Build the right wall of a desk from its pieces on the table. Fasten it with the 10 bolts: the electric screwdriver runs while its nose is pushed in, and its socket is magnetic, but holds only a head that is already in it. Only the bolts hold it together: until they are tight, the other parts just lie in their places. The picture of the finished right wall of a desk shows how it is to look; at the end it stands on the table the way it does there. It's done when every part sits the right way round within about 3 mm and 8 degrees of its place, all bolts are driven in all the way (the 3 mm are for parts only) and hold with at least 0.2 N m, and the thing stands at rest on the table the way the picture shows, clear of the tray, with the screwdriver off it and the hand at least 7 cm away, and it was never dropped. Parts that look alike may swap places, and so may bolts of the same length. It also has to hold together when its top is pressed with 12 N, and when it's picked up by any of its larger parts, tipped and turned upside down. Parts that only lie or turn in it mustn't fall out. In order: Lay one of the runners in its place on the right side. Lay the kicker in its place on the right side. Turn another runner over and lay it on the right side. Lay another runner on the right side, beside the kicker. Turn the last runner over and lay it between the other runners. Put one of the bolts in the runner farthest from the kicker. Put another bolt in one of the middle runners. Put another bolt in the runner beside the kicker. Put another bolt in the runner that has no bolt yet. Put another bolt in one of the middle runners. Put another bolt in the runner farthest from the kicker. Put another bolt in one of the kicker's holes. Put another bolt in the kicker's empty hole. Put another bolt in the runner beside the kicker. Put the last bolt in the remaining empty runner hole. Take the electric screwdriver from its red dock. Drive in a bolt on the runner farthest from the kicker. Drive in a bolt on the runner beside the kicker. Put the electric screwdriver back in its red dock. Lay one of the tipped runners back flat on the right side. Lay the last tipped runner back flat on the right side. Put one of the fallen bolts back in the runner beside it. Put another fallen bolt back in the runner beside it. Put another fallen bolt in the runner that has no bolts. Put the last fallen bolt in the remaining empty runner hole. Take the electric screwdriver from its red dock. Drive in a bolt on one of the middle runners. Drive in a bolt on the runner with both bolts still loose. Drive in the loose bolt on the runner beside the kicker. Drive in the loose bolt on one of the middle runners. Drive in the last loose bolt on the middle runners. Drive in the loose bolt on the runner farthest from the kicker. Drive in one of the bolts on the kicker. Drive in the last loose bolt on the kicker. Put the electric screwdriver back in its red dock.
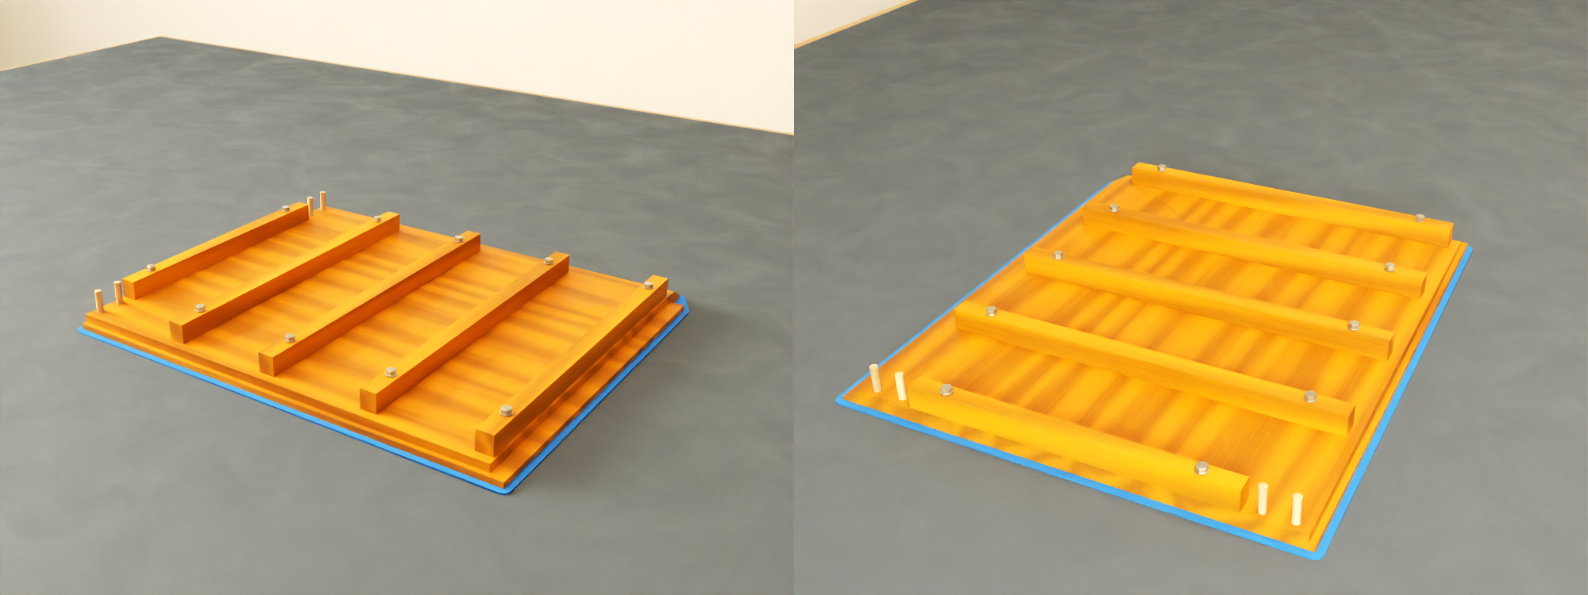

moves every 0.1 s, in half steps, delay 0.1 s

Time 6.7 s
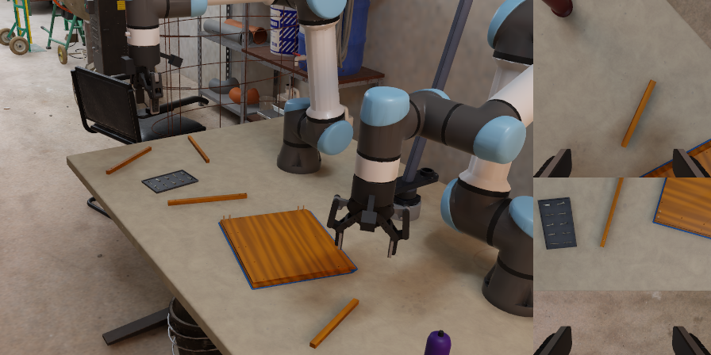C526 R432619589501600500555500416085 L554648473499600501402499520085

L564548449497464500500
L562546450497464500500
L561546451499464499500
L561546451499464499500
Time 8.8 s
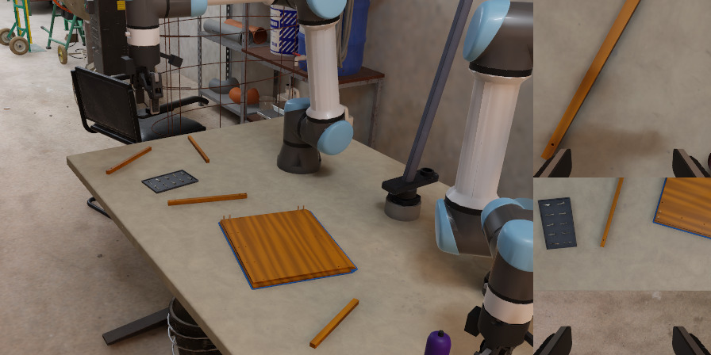C526 R432619589501600500555500416085 L603686433500600500431500428085

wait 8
L500500500500500500497
L503500500500502500500
L507500502500506500488
L514502504500512500500
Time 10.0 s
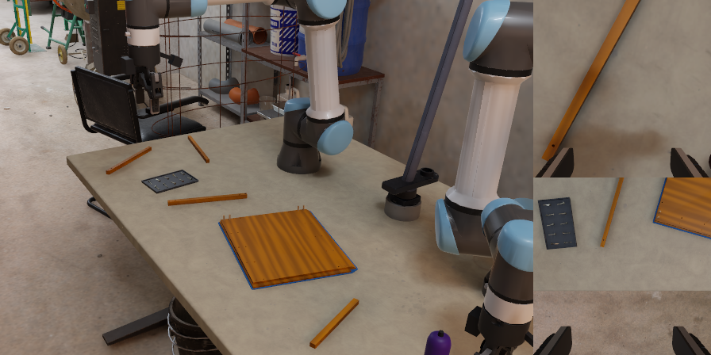C526 R432619589501600500555500416085 L603686433500600500430500429076

L520504504500520500489
L527506506500526500500
L532506509500530500489
L532506509500534500500
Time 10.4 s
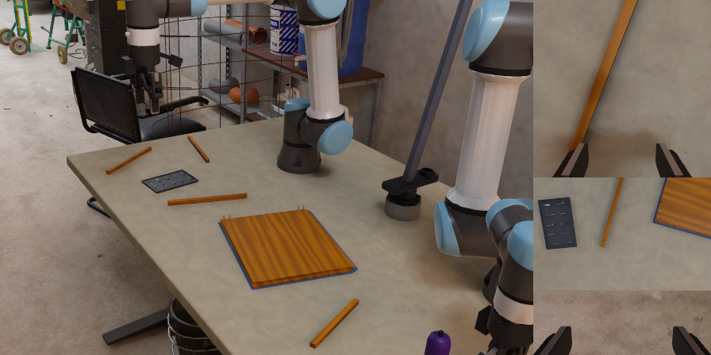C526 R432619589501600500555500416085 L608687435499600500419500441053

L533506510500534500491
L532506509499530499500
L529508506499528499495
L521516506501524499500
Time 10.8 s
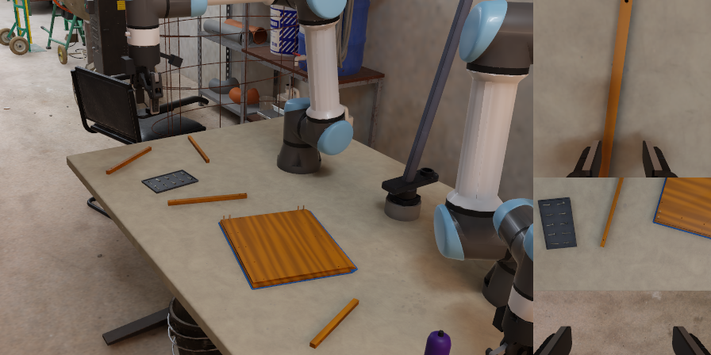C526 R432619589501600500555500416085 L615689436499600500407499463032

L517522507501516499500
L510524505500508500500
L504524502
L500520500
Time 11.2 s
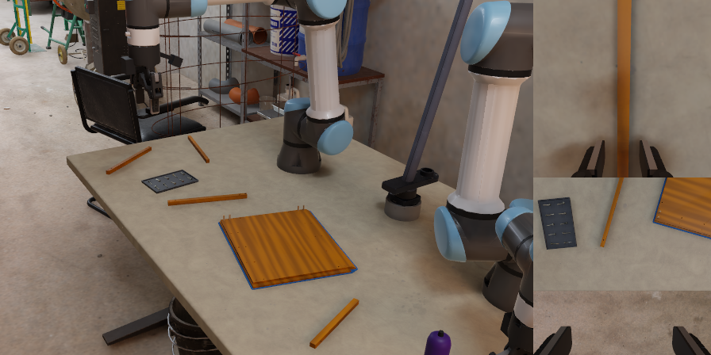C526 R432619589500600500555500416085 L618693437499600500404499473032

L500514500499500499503
L500506500
L500502500500500500494
hold
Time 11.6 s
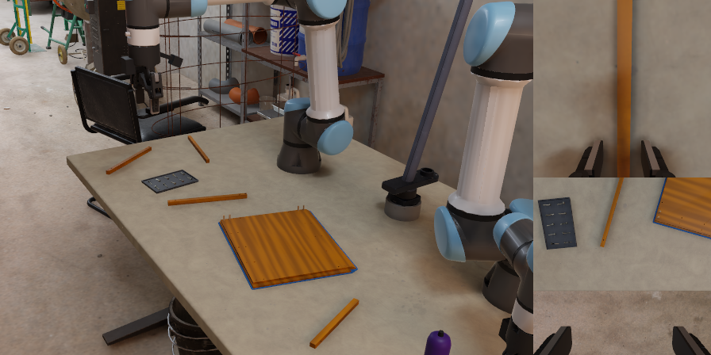C526 R432619589500600500555500416085 L618696437500600500404500473035

L500500500500500500471
hold
hold
hold
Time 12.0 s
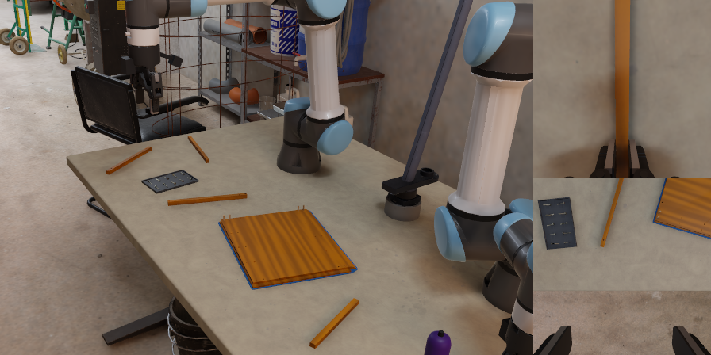C526 R432619589501600500555500416085 L618696437500600500404500473010

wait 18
L500494500
L500484500
L493474507500504500500
L483468517500508500500
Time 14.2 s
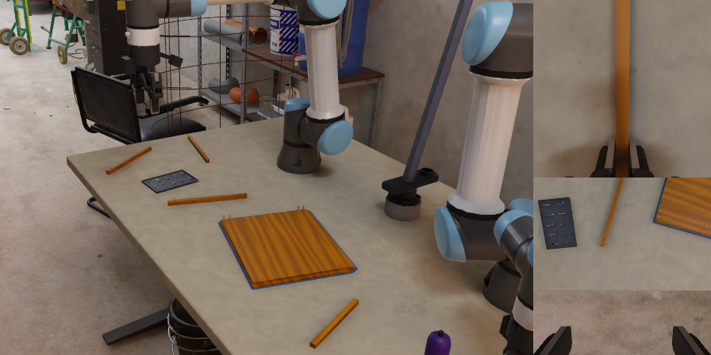C526 R432619589501600500555500416085 L618694437500600500404500473009

L473464532501516499500
L460466546501522499500
L448472559500528500500
L442480567501532501500
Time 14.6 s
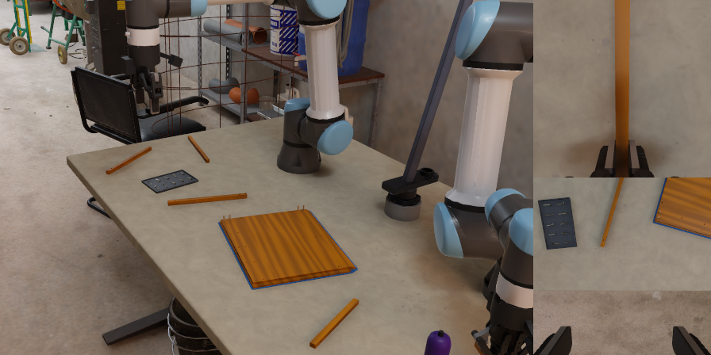C526 R432619589501600500555500416085 L611686446501600499401500486009

L438480571501534501500
L438478571501532501500
L438478571501532501500
L438478571504534502500
